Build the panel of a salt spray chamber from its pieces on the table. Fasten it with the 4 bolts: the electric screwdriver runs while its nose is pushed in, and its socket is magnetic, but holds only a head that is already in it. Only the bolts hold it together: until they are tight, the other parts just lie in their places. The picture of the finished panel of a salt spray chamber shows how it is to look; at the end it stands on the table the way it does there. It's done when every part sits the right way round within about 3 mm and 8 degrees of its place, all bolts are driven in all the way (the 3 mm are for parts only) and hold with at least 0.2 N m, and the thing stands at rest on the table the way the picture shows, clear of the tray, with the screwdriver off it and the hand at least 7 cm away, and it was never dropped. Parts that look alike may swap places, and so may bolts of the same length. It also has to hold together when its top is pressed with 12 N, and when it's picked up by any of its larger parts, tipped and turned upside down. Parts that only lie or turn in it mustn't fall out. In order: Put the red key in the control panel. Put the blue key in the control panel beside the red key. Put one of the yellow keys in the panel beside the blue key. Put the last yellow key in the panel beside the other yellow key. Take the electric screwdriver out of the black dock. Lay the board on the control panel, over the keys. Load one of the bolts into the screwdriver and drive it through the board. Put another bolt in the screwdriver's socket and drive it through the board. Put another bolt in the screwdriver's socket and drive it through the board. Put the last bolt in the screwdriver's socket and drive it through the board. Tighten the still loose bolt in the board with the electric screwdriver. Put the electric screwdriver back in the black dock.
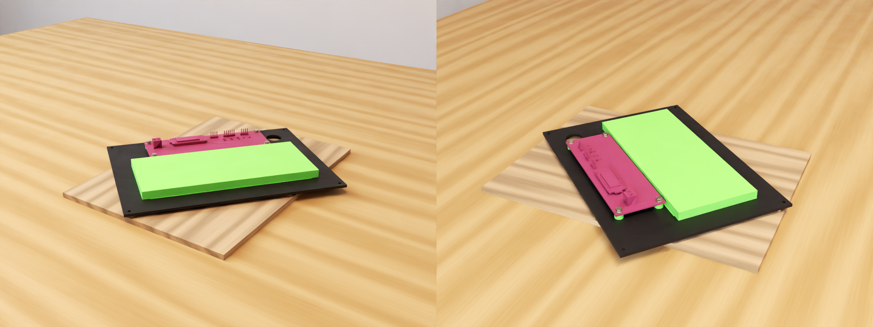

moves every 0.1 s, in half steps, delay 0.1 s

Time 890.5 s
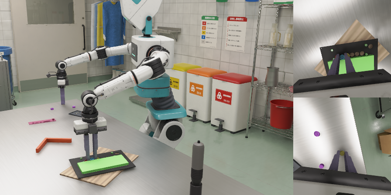C516 R356661774500600501479499598019e420577810 L442657561501600500590499543030e507562587

hold
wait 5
L500498500
L500494500
L500490500
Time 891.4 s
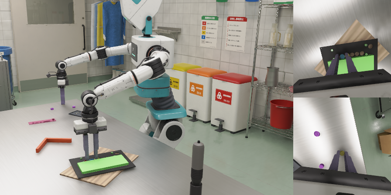C516 R356661774500600501479499598019e420577810 L442656561501600500590499543026e507562587

L500492500
L498496502
L498498502
hold
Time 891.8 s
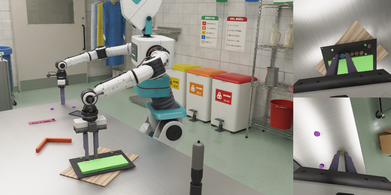C516 R356661774500600501479499598019e420577810 L442655561501600500590499543026e508562587

L500500500500500500481
hold
hold
hold
hold
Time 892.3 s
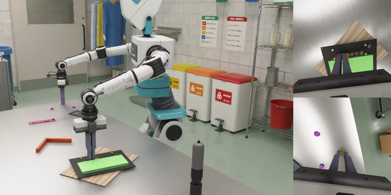C516 R356661774500600501479499598019e420577810 L442655561501600500590499543005e508562587

L500504500
L500508500
L500510500
L500508500
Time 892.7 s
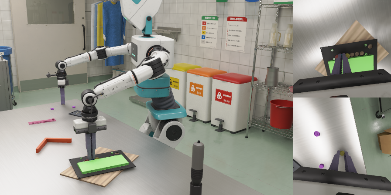C516 R356661774500600501479499598019e420577810 L442657561501600500590499543005e507562587

L500506500
L500504500
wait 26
R500496498 L500500500
R500486500 L500490500
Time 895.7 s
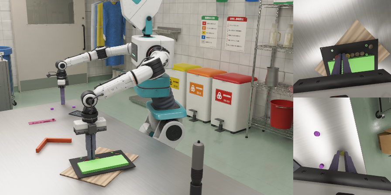C516 R356661774500600501479499598019e420577810 L442657561501600500590499543005e507562587

R500470500 L500472500
R503450497498500500500 L499450504
R508432490490500498500 L499436512502496500524
R520420474475500493500 L495430534510490502500
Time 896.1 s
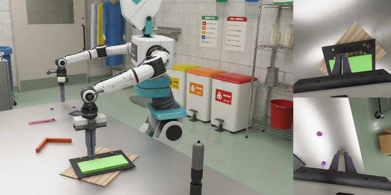C516 R356652774499600499479501598019e421573813 L442649562500600500590500543005e511561586

R534418456461500490500 L492434558520484502500
R550428441453500490500e526490551 L486448581528476502500
R562438432452500487500 L481462596534472503500
R565442426450500487500 L480466602536472502500
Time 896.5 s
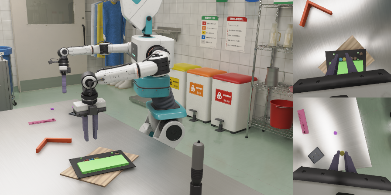C516 R365635763506595470480530593019e426570823 L439636576497599516583494556029e514559586

R566444424450500487500 L479466604539472498500
R566444424449500489500 L477466604540472496500
R566444424449500489500 L477468604538472496500e498496502
R567444427450500487500 L476466603538472494500
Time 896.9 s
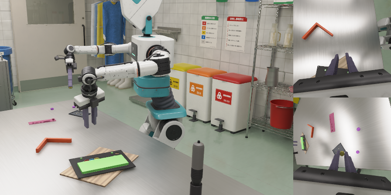C516 R379623747513577437484564575019e434575832 L435628599491590542569475568029e514559586

R567444429450500487500e531522529 L476464601541474492500
R567444429449500489500 L480466600541476490500e496502501
R567442427449500489500 L482466601539478488500
R565438428449500489500 L481462598539478488500
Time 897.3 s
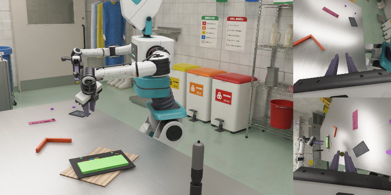C516 R394610731518547414490588546019e440579838 L430621621487575565552450569029e513559586

R564440432449498489500 L481462596542480487500
R562442434451498489500e520566494 L479462596542482485500
R555450434457500491500e519584480 L479464598540482484500e483502502
R541468435471500494500e510580465 L479462598540484484500
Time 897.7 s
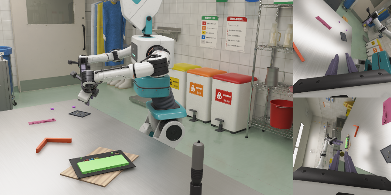C516 R408597715521512403498599512019e445593836 L426613643483554582535425556029e510561586

R525482440484500497500e498560461 L479460589538486484500e479512502
R511494457 L483470578534490483500e481528502
R506500475 L485474568532492486500
R503500486e501508488 L486470566529494488500
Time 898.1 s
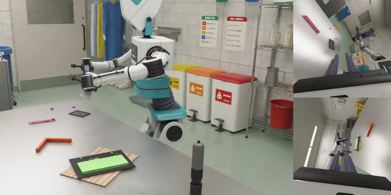C516 R413594704521501402500600501019e443602830 L422605662481532593520409536029e506566587

L486470566530494484500
R500502498 L485470570532494482500
L481468578534496483500
R500500500498500500500 L480466584534496485500
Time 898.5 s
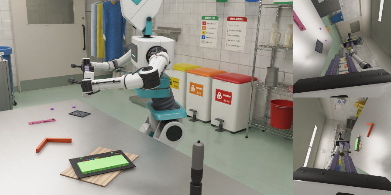C516 R413594703521501402500600501019e444603829 L418598678480512597506401514029e501580589

L482474582523498491500e469568528
L484486572509500496500e469556528
L488494555
L492498535e485522513
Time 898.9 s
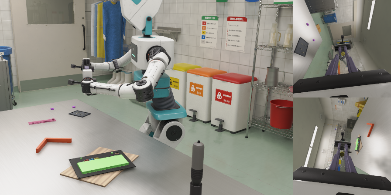C516 R413594703521500402500600500019e444603829 L414593695480500598500400500029e494592595

L496498518500498500500
hold
hold
hold
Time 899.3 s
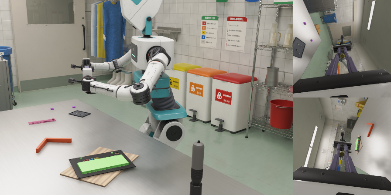C516 R413593703521500402500600500019e444603829 L414593698479500598500400500029e493593596

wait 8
L500500502
L499500506
L497498512e494512507
L498498518
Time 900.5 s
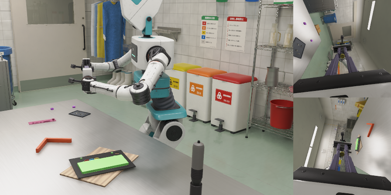C516 R413594703521500402500600500019e444603829 L413593699479500598500400500029e493594597

L498500518
L497500514e494514509
L496500507
L499500504e500514508
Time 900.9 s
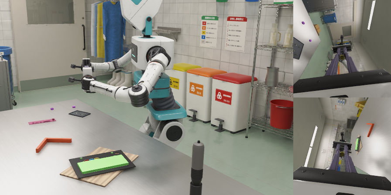C516 R413594703521500402500600500019e444603829 L413593702479500598500400500029e491597598

L499500504
hold
hold
L500500502500500500486
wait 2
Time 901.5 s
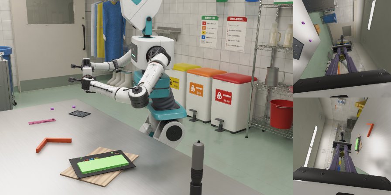C516 R413594703521500402500600500019e444603829 L413593703479500598500400500029e491598599

hold
hold
hold
hold
L500500502500500500494
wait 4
R502500498500500500514
R502500498500500500511
hold
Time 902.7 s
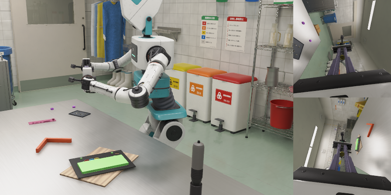C516 R413593703521500402500600500019e444603829 L413593703479500598500400500020e491598599

hold
hold
hold
hold
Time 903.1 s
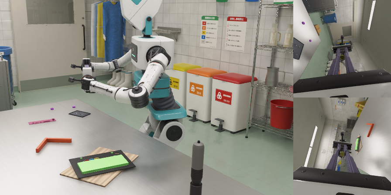C516 R413593703521500402500600500030e444603829 L413593703479500598500400500020e491598599

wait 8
R500502500 L502500500
R498502510 L504500491
R493502523502500500504 L506502475e519508498
R487504542506500501500 L512506454e533516497
R483512558514500503500 L518512434498500502500e544516495
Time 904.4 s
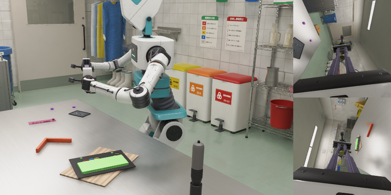C516 R412594707521501402500600501030e446601832 L414593699479500598500400500020e496600598

R477528567531500507500 L523524421489502506500
R469542567547500510500 L527534414479502512500
R460556561553500511500 L525536411469504518500
R458566554553500511500 L523538411461506520500
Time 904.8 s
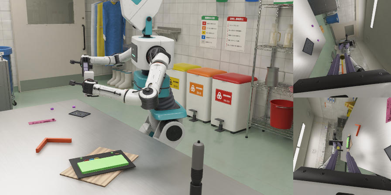C516 R407601721520528406494596528034e445589838 L419599681479510597506401511020e506595594

R456572552553500510500 L523540411458508522500
R456572552555500510500 L525540411458508522500
R458570552555500512500 L528538410459510520500
R458568554552500513500 L530538408457514519500
